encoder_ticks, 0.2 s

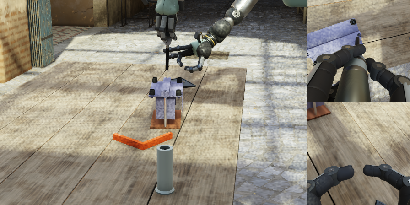R joints 27 79 -79 109 6 3 120, 471 -303 115, 61 52 -60, 79 -49 37, 12, tips 0 -16 129, 23 103 129, 0 14 131, -23 103 129. L joints 101 17 -104 105 -64 5 -105, 483 -38 287, 5 -22 -97, -24 -95 20, 24, tips 0 17 144, 23 1 146, 0 -25 147, -23 4 144. Torso joints 835. Camera 193 1647 568, 19 -94 -29, -98 -20 -1
2351,2952,1148,3288,2118,2078,3409,12,0,-16,129,23,103,129,0,14,131,-23,103,129,3198,2237,868,3240,1321,2104,857,24,0,17,144,23,1,146,0,-25,147,-23,4,144,835

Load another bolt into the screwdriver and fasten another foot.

2422,2958,1177,3258,1906,2036,3412,12,0,-16,129,23,103,129,0,14,131,-23,103,129,3230,2268,841,3244,1283,2144,762,9,0,-1,137,23,1,146,0,0,138,-23,5,143,835
